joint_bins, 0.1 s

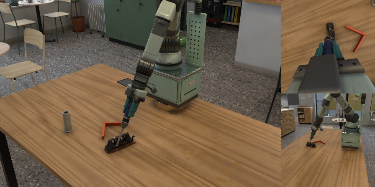R joints -45 36 -26 125 -14 0 50, 453 104 177, 43 -8 -90, -18 -98 1, 31. Camera 1294 986 883, -65 -62 -45, -69 73 -1

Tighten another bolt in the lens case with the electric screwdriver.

125 128 126 129 129 127 129 0
